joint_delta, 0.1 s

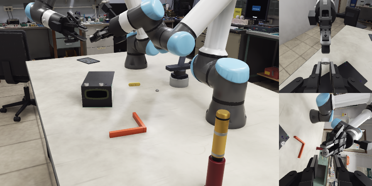R joints 11 25 80 48 28 -60, 502 19 304, -56 78 -26, -14 22 97, 32. L joints 5 -8 141 187 46 -27, 458 82 291, 52 -74 -43, -82 -57 0, 16. Camera 755 1112 471, -40 -84 -36, -91 42 1

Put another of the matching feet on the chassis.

R510497512516490504500 L500500500500500500484
